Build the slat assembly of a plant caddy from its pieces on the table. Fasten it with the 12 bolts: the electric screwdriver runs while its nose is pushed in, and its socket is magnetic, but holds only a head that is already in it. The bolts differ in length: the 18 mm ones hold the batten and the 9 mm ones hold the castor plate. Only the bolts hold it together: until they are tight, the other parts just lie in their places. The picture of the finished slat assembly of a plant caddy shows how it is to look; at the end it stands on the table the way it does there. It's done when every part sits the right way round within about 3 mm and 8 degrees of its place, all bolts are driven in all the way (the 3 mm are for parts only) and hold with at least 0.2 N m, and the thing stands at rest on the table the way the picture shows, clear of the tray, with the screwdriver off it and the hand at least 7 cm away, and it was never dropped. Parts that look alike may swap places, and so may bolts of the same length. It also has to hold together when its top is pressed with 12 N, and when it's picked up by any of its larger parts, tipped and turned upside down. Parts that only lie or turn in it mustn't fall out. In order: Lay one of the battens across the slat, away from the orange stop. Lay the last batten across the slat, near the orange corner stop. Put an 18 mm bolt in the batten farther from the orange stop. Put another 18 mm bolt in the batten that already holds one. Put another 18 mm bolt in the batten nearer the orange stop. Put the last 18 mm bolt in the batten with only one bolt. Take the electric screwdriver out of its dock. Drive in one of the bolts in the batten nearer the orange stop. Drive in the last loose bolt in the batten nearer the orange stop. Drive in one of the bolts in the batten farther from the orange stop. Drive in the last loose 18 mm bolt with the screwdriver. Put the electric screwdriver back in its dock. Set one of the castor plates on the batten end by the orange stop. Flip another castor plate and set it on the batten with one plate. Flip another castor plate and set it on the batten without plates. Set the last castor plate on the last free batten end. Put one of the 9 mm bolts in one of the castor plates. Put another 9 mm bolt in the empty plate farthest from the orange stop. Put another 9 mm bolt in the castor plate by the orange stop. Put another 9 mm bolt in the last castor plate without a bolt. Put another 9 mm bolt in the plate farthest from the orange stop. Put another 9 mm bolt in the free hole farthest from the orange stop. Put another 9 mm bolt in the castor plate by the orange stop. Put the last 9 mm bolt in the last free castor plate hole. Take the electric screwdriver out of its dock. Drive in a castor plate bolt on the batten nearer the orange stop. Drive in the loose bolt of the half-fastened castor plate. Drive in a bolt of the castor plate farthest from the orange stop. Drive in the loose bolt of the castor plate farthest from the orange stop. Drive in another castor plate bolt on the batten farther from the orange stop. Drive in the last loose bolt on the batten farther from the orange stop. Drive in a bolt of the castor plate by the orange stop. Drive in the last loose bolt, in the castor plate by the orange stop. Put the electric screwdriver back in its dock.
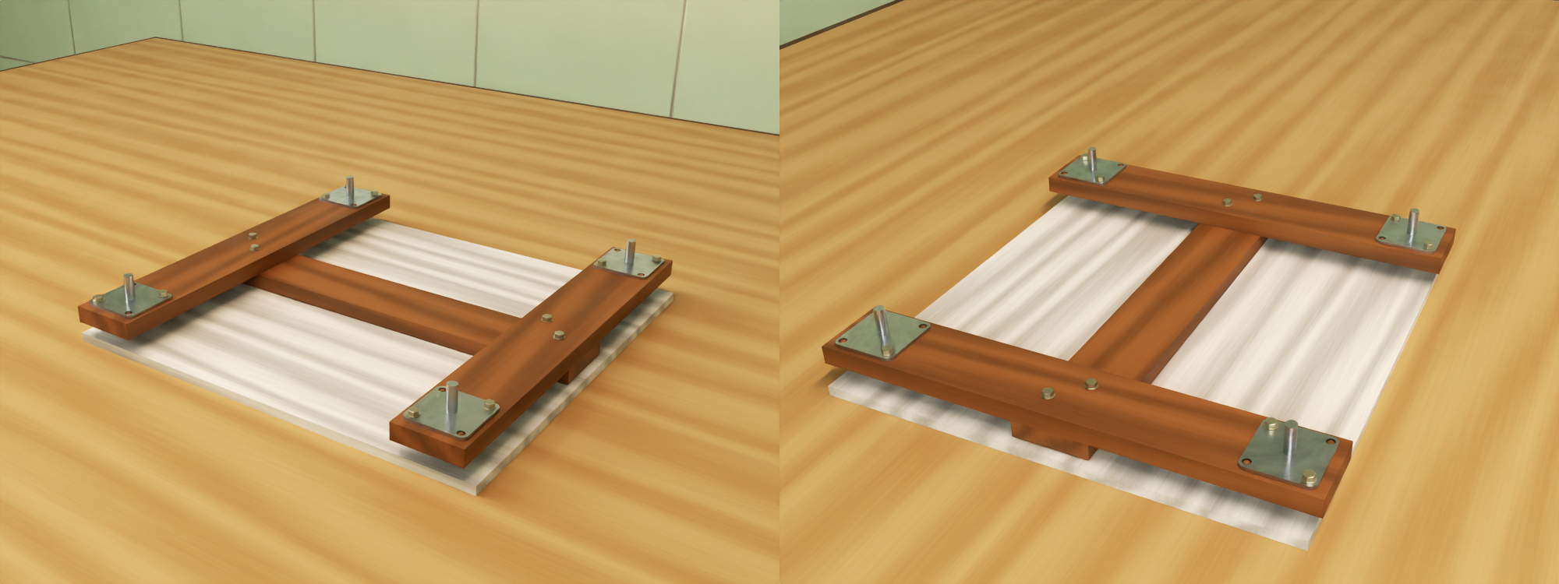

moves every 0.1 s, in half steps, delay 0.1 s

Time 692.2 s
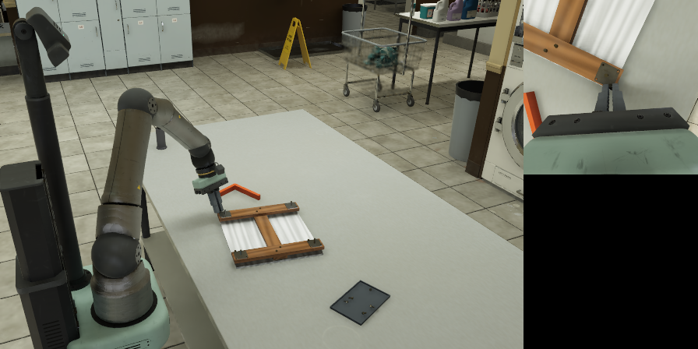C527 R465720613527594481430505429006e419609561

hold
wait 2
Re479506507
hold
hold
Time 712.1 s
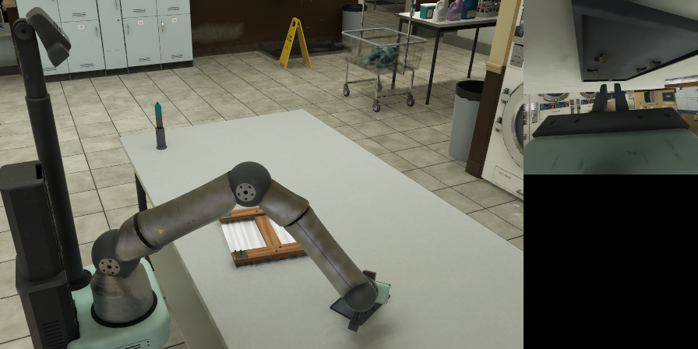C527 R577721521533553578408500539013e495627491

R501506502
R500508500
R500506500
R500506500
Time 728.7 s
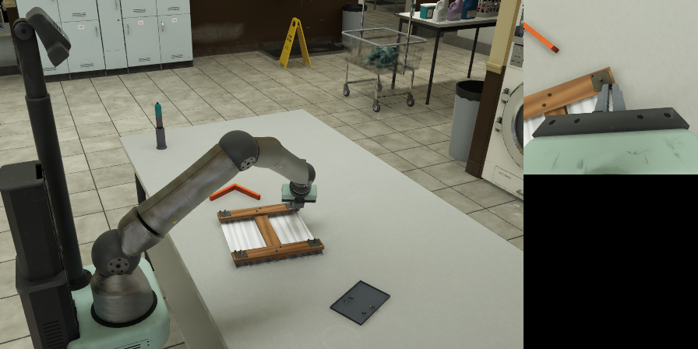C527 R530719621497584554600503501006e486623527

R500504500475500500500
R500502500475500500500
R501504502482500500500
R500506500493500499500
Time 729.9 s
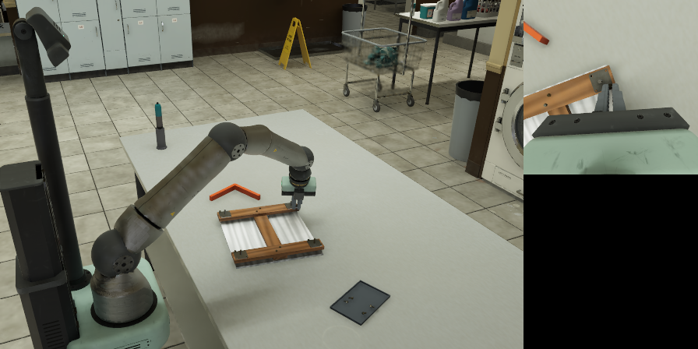C527 R530719621497595532600503500006e480625539

hold
hold
hold
hold
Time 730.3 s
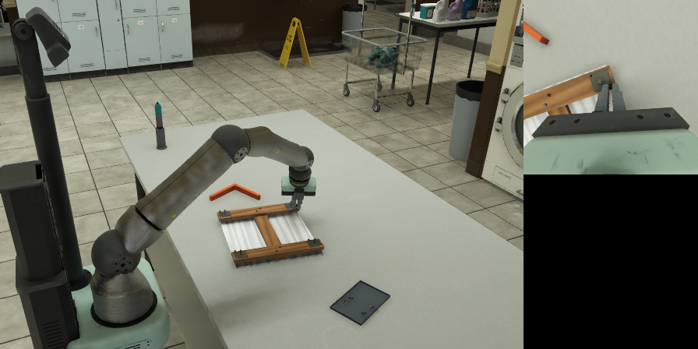C527 R530719621497595532600503501006e481625538

hold
hold
hold
hold
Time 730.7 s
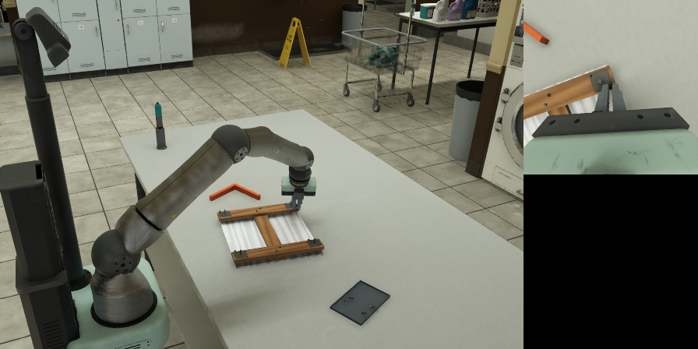C527 R530719621497595532600503501006e481625538

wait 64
R500504500500500500514
R500504500500500500505
hold
hold
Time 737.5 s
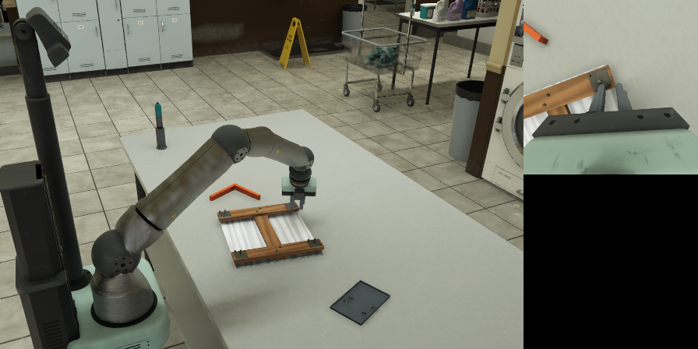C527 R530720621497595532600503501012e481625538

R502492499498498501500
R504470495493494499500
R509450482485486497500
R520442456472478494500
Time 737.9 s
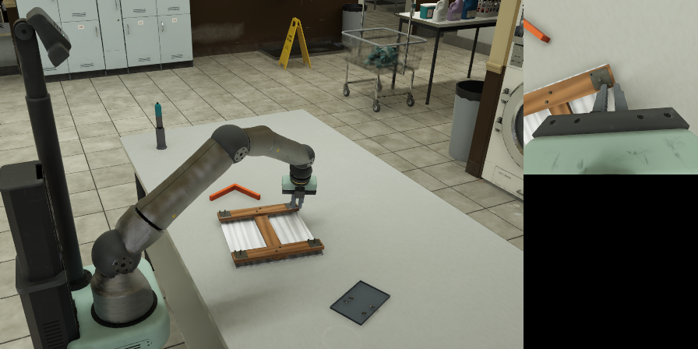C527 R531717621496595530600503503011e480625539

R530454432467474493505
R534476414469476494500
R536494402470478495500
R537500399471478493500
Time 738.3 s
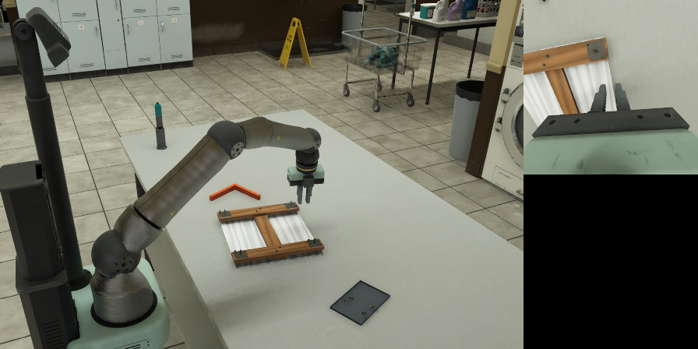C527 R536707607498600508598501520016e479622539

R533500404473478492505
R535498404472478490500
R540500404472478490503
R538500405474478489500
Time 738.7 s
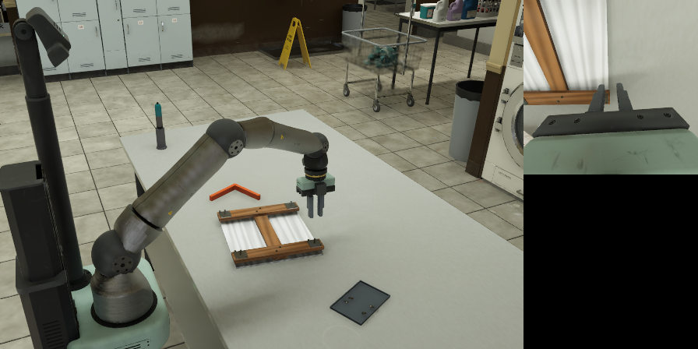C527 R544707585504599486593501536021e478619535

R536500406475478486503
R536496406474480485500
R535496404474480485500
R537496403475478484500
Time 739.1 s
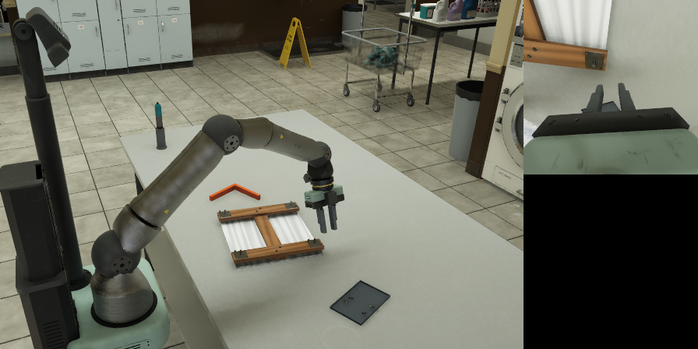C527 R553707563518593469586501551027e476615531

R536496406477478483505
R537498408479478482500
R535498409479478482503
R535496407478480480500
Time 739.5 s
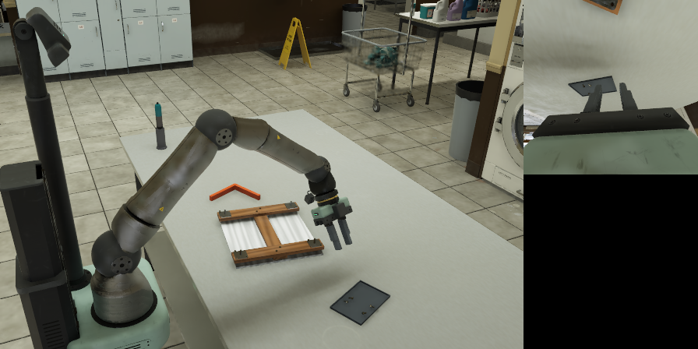C527 R562706539538582457575500566035e473609527

R535496407480480479503
R535498407482478478500
R533506412484480479500
R526516430486484482500
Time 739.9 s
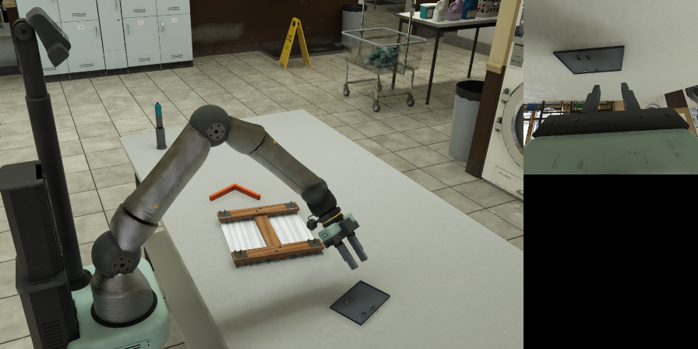C527 R570706518557567453563500578038e470607526

R521526446490486485500
R516534462491488487500
R509540475493492490505
R505544484496494493500
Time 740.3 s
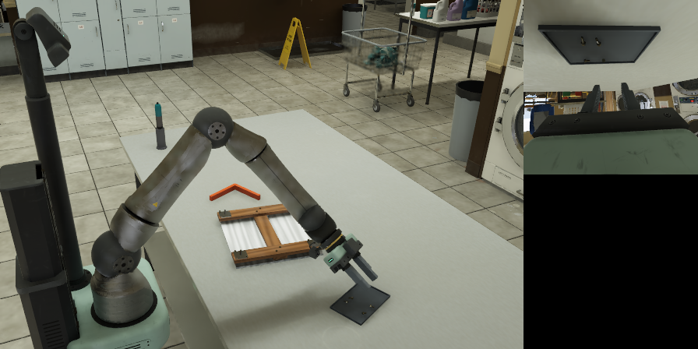C527 R574711508568558455556500583038e473611529

R503540489497494495497
R503530494497496495500
R503518496
R501508497
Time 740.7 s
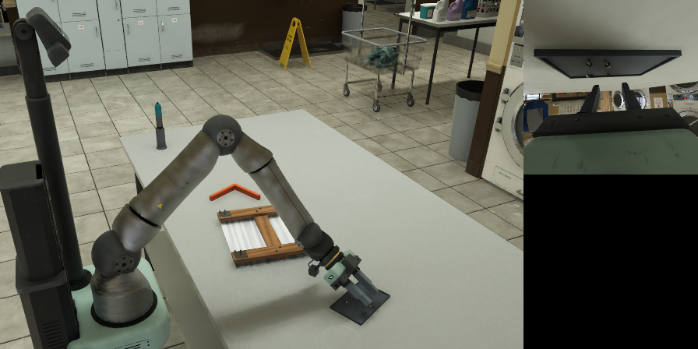C527 R575720505572553456552500585040e477616532

hold
hold
hold
hold
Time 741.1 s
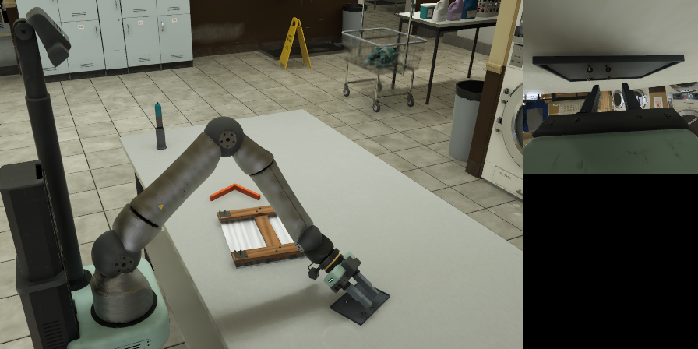C527 R575721505572553456552500585040e478617532

hold
hold
hold
hold
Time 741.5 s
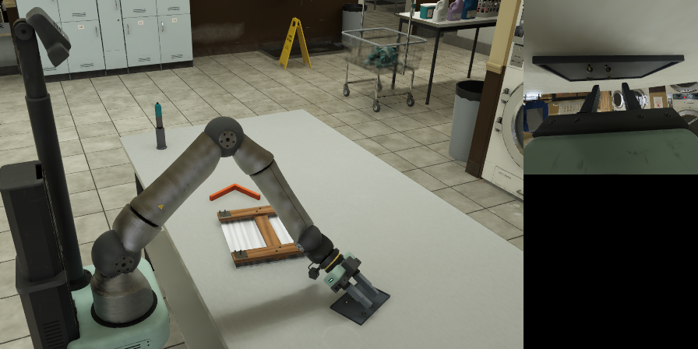C527 R575721505572553456552500585040e478617532

hold
hold
hold
hold
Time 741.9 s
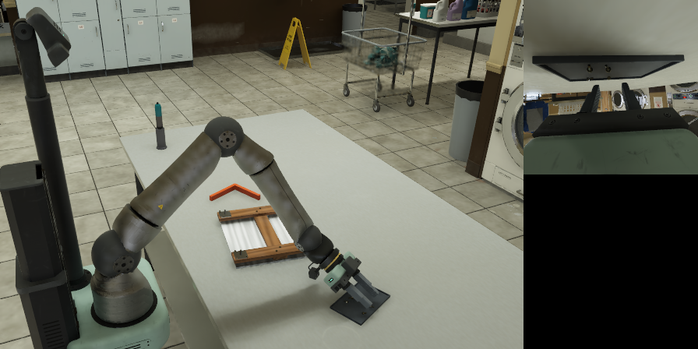C527 R575721505572553456552500585040e478617532

hold
hold
hold
hold
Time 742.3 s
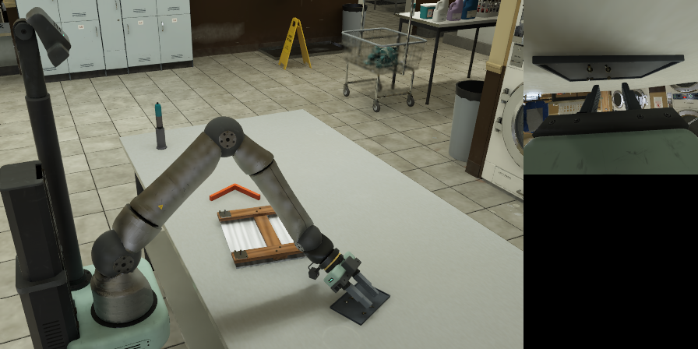C527 R575721505572553456552500585040e478617532

hold
hold
hold
hold
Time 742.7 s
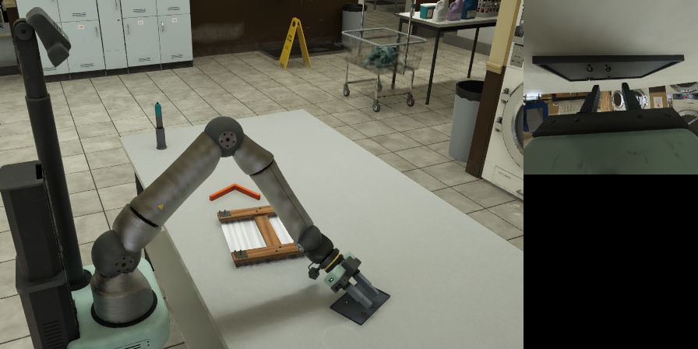C527 R575721505572553456552500585040e478617532

hold
hold
hold
hold
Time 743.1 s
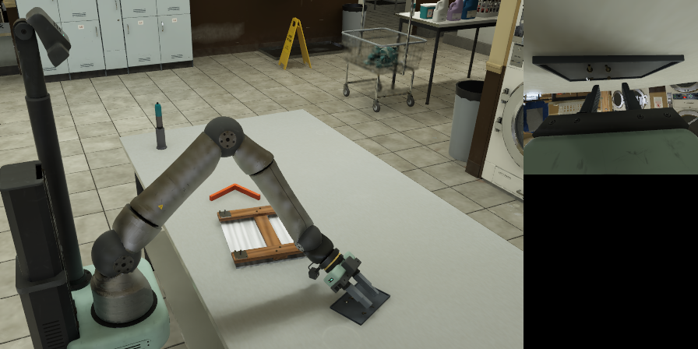C527 R575721505572553456552500585040e478617532

hold
hold
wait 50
R500500500500500500473
hold
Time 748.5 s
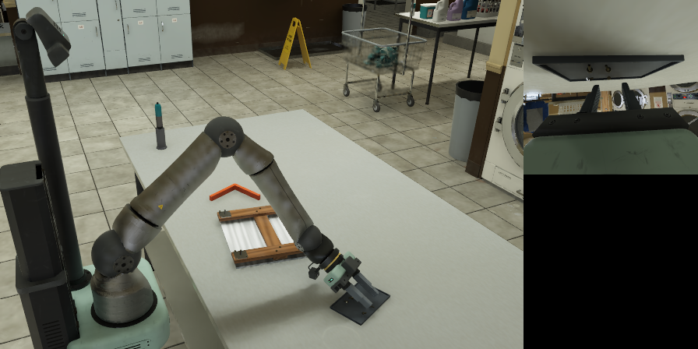C527 R575721505572553456552500585035e478617532

hold
hold
hold
R500502500500496500500
R501506497499488498500
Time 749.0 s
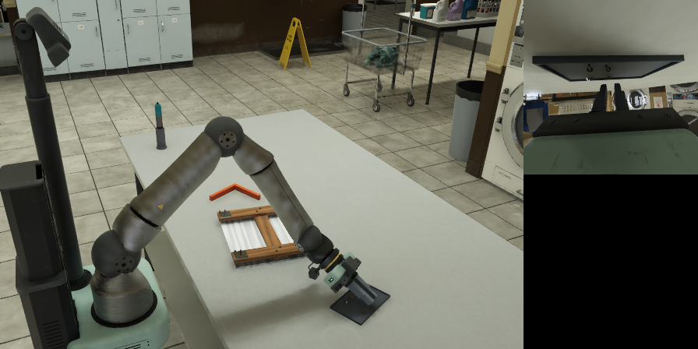C527 R575721505573553456552500586013e478617532

R501508497499488498500
R500508500500494500500
R500508500
R499506498
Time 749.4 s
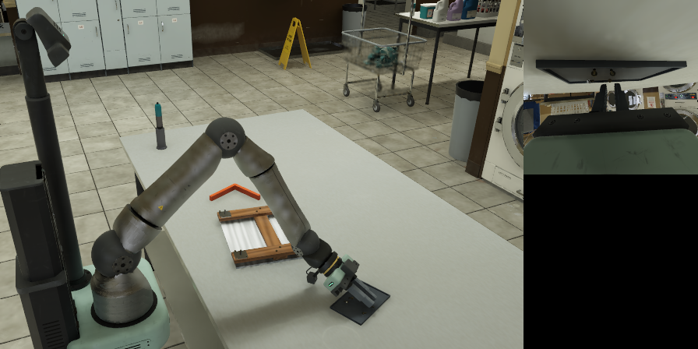C527 R575722505575553461546500589013e479617530

R500506500
R500506500
R502504499
R500502500
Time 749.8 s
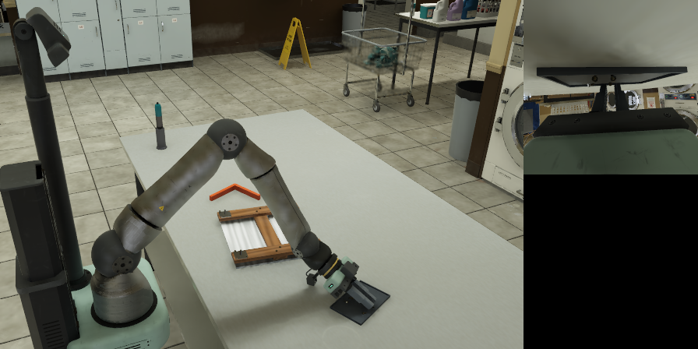C527 R575724504575553461546500589013e480618530

R500504500
hold
R500504500
hold
R500500500
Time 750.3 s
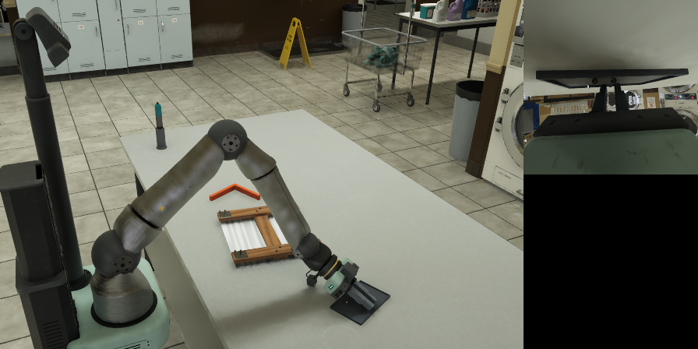C527 R575724504576552461546500589013e480618530

hold
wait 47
R498500501500500500487
hold
hold
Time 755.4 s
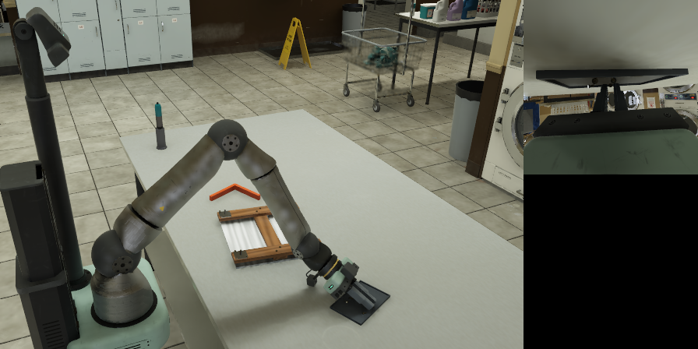C527 R575724505575553461546500589006e480618530

hold
R500492500501500502500
R501472502503502505500
R498454505506504511500
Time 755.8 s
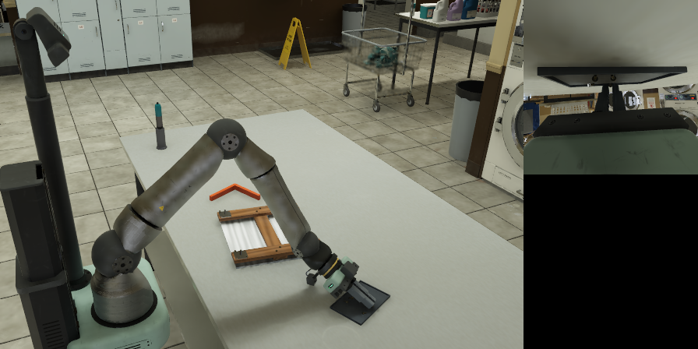C527 R575721505574554461547500588006e478616530

R495446512508508516500e461462496
R494444519511510521500e467458472
R493448524513508525500e482458440
R483466536519512531500e497468418
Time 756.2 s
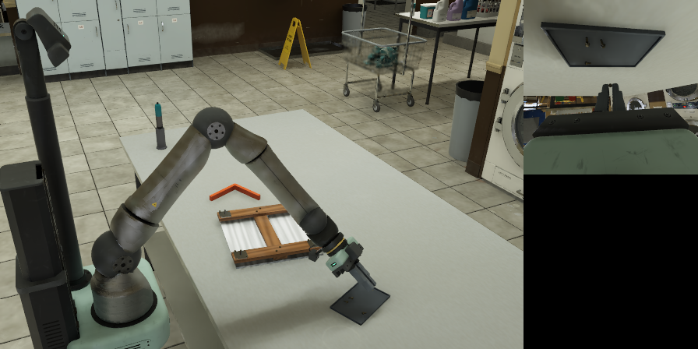C527 R573709509563568462552500585006e472607523

R474482554526516541500
R467492570532518547500
R462498581538520550500
R458504588541520553500
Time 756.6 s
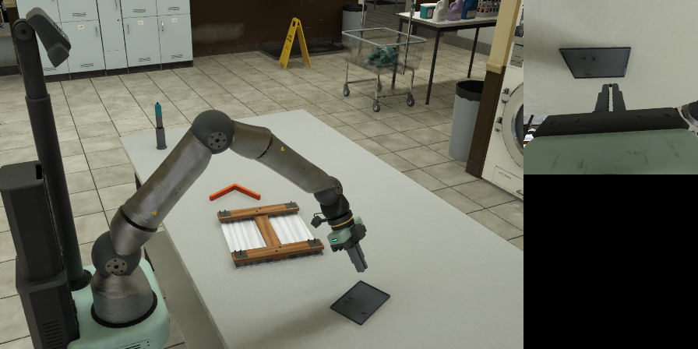C527 R567706523532591474563500577006e476607509

R459506590545522551500
R456506589547522550500
R456506587549522549500
R455508582548522544500
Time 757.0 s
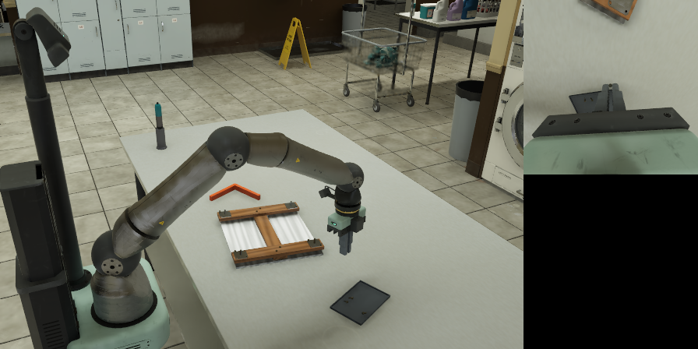C527 R558707543494600506575500566006e485615503

R459508581548520540500
R464512573546518535500
R470520559538516530500
R476528544530514523500
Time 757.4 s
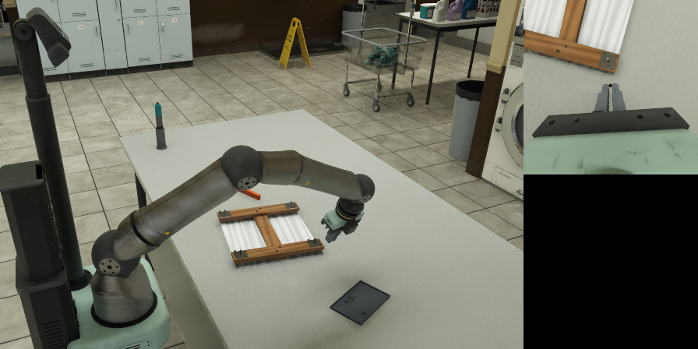C527 R550709559473587540583500556006e492623496

R482536530521510514500
R487536518515506510500
R492530511508504507500
R497522504504502503500
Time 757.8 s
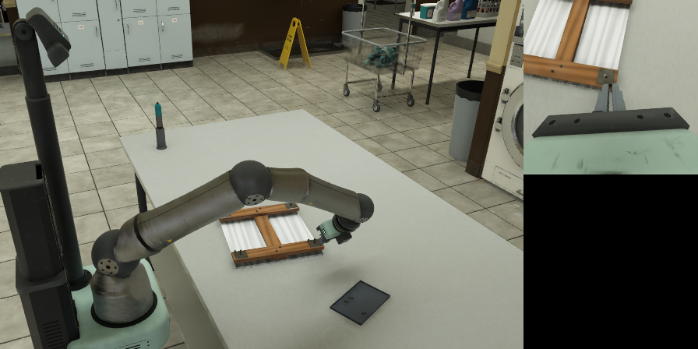C527 R547715564468580552586501551006e495628493

hold
hold
hold
hold
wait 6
